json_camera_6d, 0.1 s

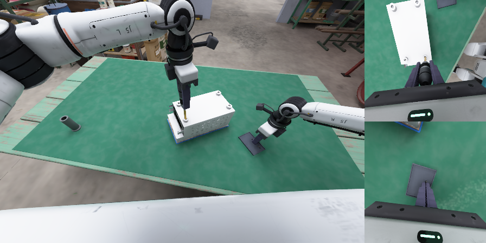R 380 102 629, 0 59 81, 84 -44 32, 2. L 9 -74 463, 8 56 82, 35 76 -55, 30. Base. Camera 585, 0 -58 -81
{"right": {"position": [0.380, 0.102, 0.629], "rotation": [-0.543, -0.681, 0.491, 0.840, -0.440, 0.318], "gripper": 0.002}, "left": {"position": [0.009, -0.074, 0.463], "rotation": [0.935, -0.329, 0.135, 0.347, 0.759, -0.551], "gripper": 0.030}, "base": [0.000, 0.000, 0.000]}

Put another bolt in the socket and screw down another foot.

{"right": {"position": [0.381, 0.103, 0.630], "rotation": [-0.543, -0.680, 0.493, 0.840, -0.440, 0.318], "gripper": 0.000}, "left": {"position": [0.014, -0.075, 0.463], "rotation": [0.936, -0.314, 0.157, 0.347, 0.760, -0.550], "gripper": 0.000}, "base": [0.000, 0.000, -0.001]}
